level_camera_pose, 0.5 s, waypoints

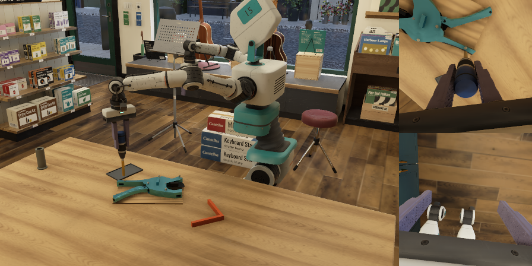R -51 616 2194, 0 100 0, 48 0 88, 128. L -323 664 1504, 1 100 0, -84 1 -55, 35. Base. Camera 868, 0 37 93, 100 -1 0
R487654799500600500548500588128 L419666626501600500416501445035 B500500500

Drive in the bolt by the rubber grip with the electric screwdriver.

L421668623501600500416501445025
